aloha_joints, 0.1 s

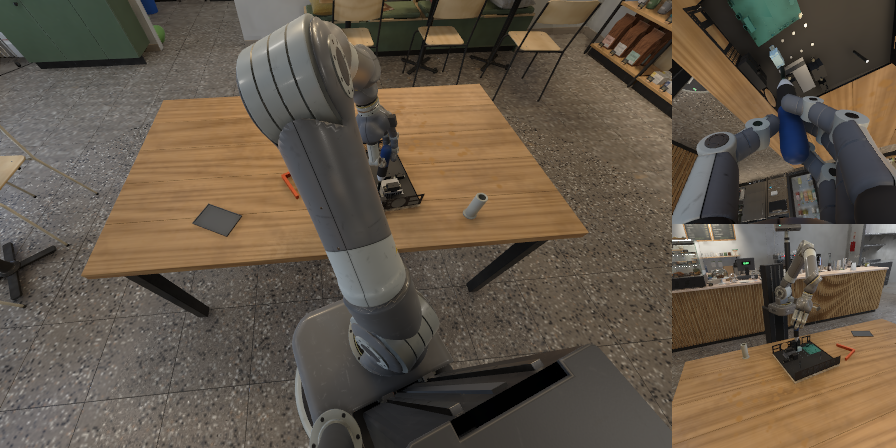R joints -25 31 -54 102 -14 69 -3, 522 -239 213, -16 -32 -94, 73 -67 11, 25, tips 0 -16 174, 30 5 173, 0 32 180, -30 7 174. Torso joints 685. Base. Head -22 57. Camera 5 131 781, 51 -20 -84, -37 -93 0
[-0.437, 0.547, -0.946, 1.784, -0.245, 1.205, -0.049, 0.16, 0.000, -0.016, 0.174, 0.030, 0.005, 0.173, 0.000, 0.032, 0.180, -0.030, 0.007, 0.174, 0.685, 0.000, 0.000, 0.000, -0.383, 0.993]

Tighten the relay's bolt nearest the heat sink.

[-0.434, 0.550, -0.944, 1.785, -0.242, 1.203, -0.049, 0.07, 0.000, 0.002, 0.166, 0.030, 0.005, 0.173, 0.000, -0.002, 0.167, -0.030, 0.010, 0.176, 0.685, 0.000, 0.000, 0.000, -0.382, 0.994]
